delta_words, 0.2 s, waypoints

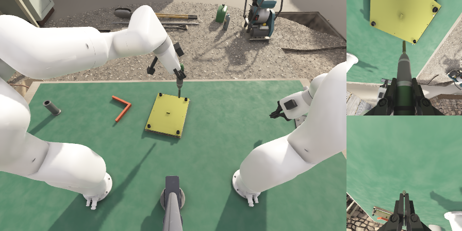R 510 699 460, -42 90 8, 21 18 -96, 2. L 27 495 542, 45 89 9, -19 0 98, 29. Camera 795, 0 84 55, 100 0 0

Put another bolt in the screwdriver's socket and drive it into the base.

R left 34 up 2 away 8 tipaway 6 ccw 14 tipleft 3 close 2 L up 1 tipaway 0 close 29
